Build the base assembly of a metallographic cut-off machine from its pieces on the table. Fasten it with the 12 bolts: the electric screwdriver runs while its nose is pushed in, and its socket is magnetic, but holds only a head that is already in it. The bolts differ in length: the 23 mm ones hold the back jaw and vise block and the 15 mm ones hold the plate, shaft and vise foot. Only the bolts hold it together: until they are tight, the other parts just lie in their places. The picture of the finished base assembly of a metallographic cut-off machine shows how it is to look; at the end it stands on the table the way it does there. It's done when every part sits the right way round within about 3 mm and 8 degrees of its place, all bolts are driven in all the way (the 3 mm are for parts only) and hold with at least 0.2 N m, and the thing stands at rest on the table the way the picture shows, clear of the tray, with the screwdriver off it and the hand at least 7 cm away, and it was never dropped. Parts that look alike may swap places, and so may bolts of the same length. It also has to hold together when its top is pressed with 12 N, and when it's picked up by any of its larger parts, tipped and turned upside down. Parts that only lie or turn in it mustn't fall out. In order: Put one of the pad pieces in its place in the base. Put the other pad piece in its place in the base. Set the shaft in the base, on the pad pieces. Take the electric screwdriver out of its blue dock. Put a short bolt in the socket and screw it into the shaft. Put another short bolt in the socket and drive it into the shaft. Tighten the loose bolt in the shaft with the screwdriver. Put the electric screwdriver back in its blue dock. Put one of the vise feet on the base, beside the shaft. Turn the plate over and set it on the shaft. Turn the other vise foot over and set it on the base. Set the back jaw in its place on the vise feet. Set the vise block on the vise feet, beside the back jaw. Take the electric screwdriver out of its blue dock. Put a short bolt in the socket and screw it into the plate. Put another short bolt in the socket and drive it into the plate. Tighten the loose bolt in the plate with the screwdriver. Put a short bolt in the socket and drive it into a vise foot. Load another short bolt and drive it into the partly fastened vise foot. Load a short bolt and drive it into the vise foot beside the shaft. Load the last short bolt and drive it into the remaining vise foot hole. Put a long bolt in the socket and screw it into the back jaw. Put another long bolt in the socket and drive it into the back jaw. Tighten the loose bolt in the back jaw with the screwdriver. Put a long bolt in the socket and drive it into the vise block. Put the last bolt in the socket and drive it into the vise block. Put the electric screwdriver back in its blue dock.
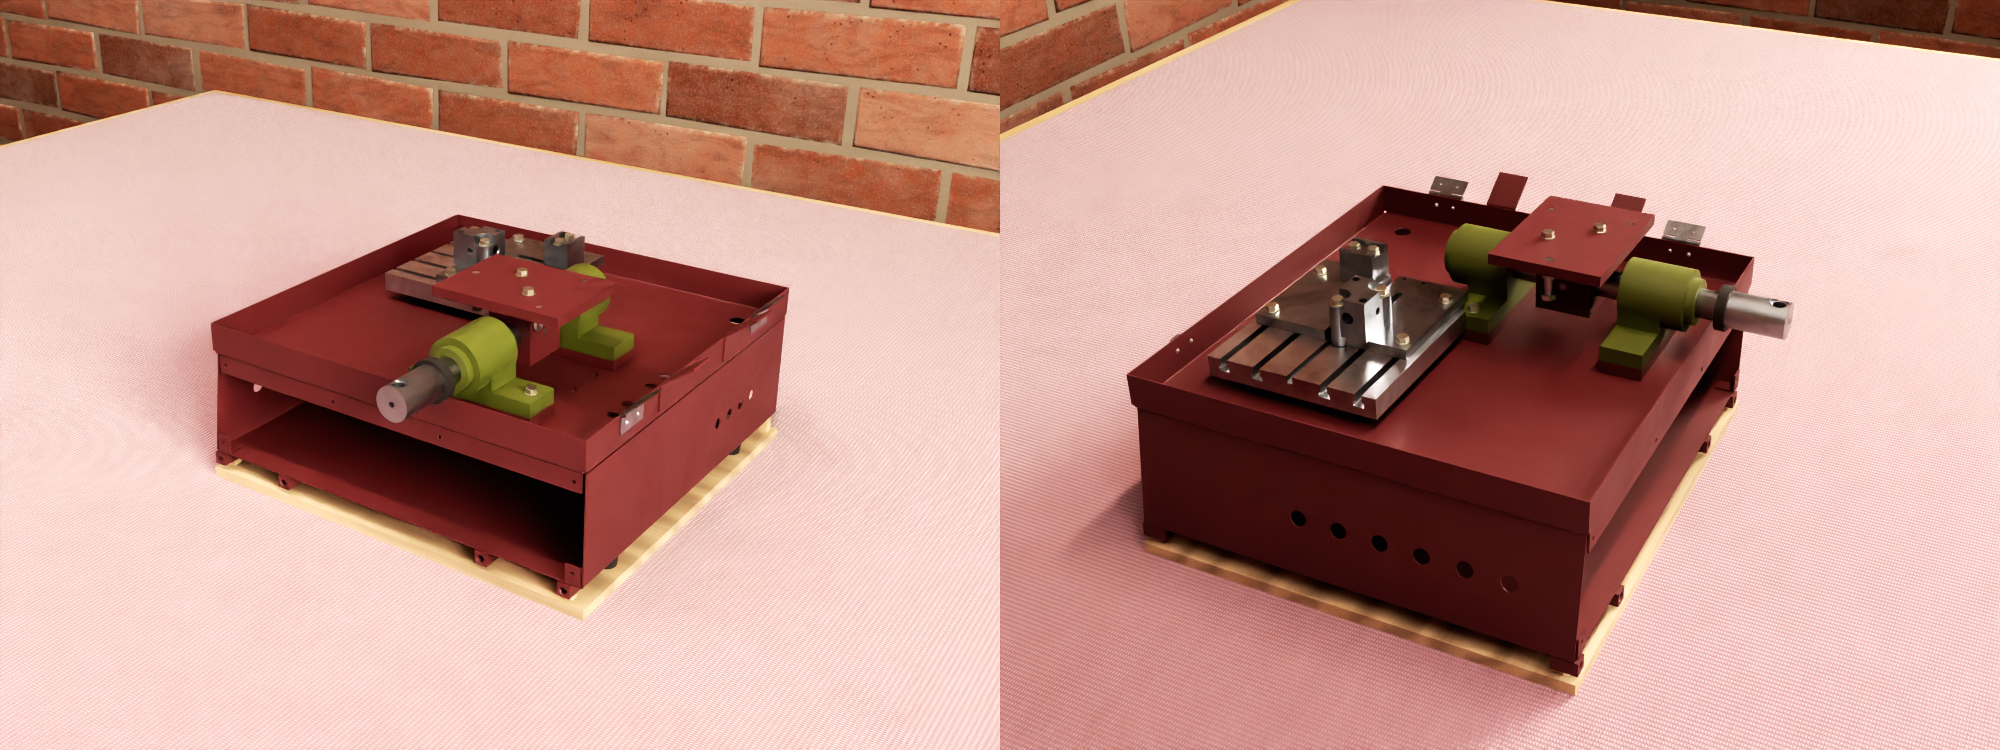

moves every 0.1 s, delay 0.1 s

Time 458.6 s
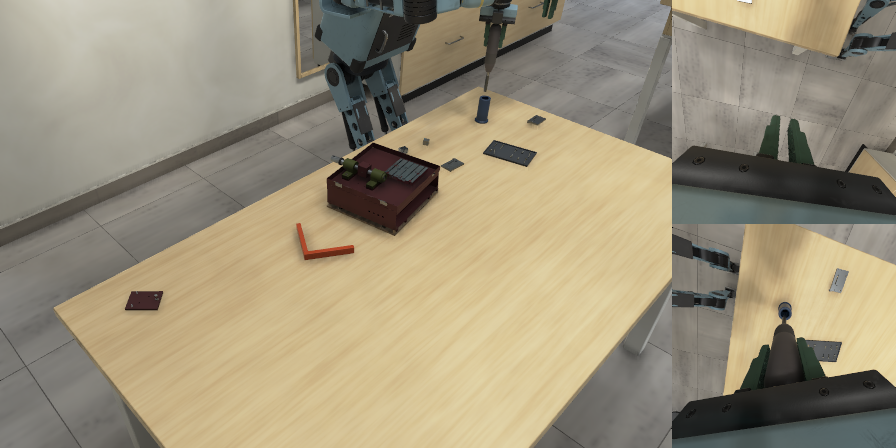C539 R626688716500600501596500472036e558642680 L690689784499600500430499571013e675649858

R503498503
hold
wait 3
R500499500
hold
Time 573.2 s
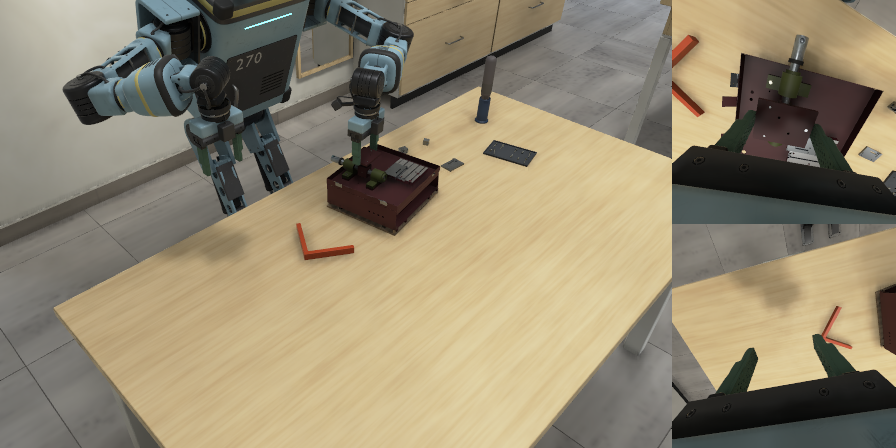C539 R432688535500600500572500570077e359654553 L517720595500600501557499582076e540667668

L500500500
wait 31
L500501500
L499504500
L499506500
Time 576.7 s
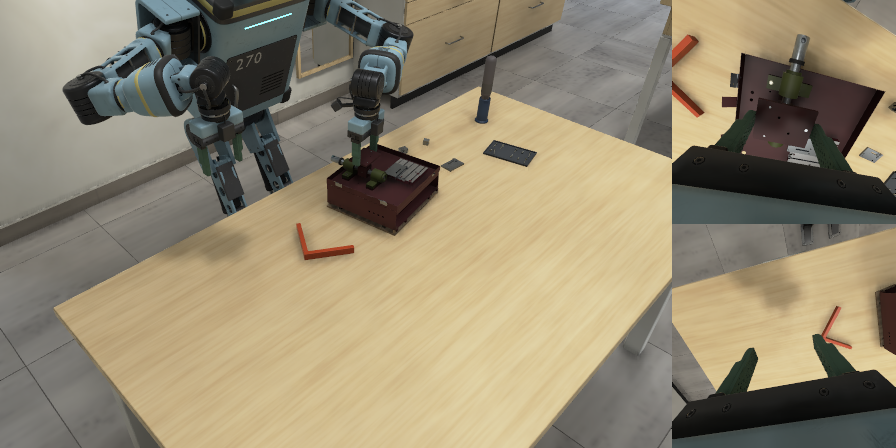C539 R432688535500600500572500570077e359654553 L517720595499600501557499582076e539667668

L499507500
L500507500
L500506500
L501504500
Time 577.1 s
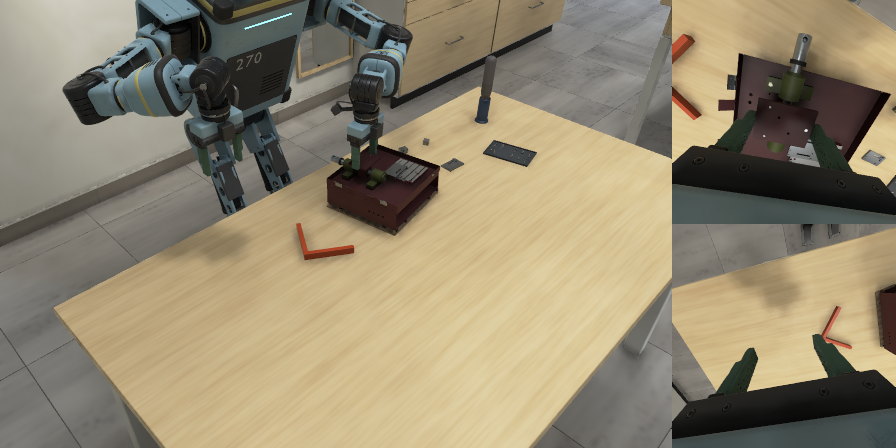C539 R432689535500600500572500570077e359654553 L517723595499600501557499582076e539669668

L500504500
hold
L499501500
hold
